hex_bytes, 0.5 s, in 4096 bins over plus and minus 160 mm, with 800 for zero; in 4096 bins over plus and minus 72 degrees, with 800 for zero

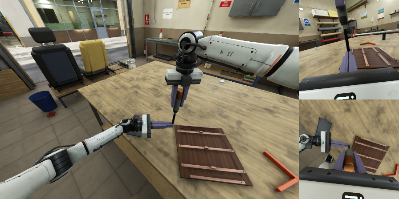R 130 313 360, 0 100 0, 100 -1 5, 30. L 122 471 358, 100 2 5, 5 0 -100, 1. Base. Camera 1334, 0 62 78, 100 0 0

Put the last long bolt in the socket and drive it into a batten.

800800800805801800FF57F37FE7FB800800800FFF800800800
